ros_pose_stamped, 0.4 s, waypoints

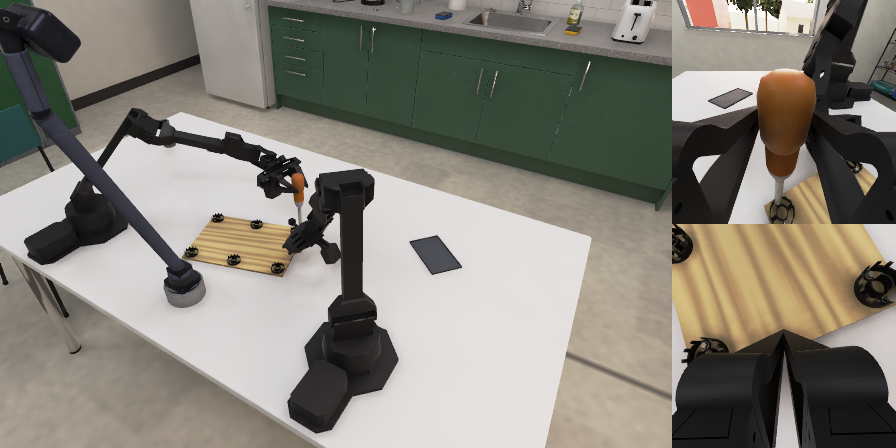R 270 -150 782, -2 54 -84, 100 -4 -5, 0. L 362 -127 938, -21 -96 -17, -98 22 0, 37. Camera -491 -757 1633, 68 40 -62, 52 -86 0
right_pose: {position: {x: 0.2704, y: -0.1499, z: 0.7821}, orientation: {x: -0.697, y: -0.659, z: -0.188, w: 0.212}}
right_gripper: {position: 0.0000}
left_pose: {position: {x: 0.3617, y: -0.1273, z: 0.9383}, orientation: {x: 0.478, y: -0.596, z: 0.405, w: 0.502}}
left_gripper: {position: 0.0366}

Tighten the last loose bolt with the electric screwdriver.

right_pose: {position: {x: 0.2704, y: -0.1501, z: 0.7821}, orientation: {x: -0.697, y: -0.658, z: -0.188, w: 0.212}}
left_pose: {position: {x: 0.3614, y: -0.1270, z: 0.9366}, orientation: {x: 0.478, y: -0.596, z: 0.405, w: 0.503}}
left_gripper: {position: 0.0316}
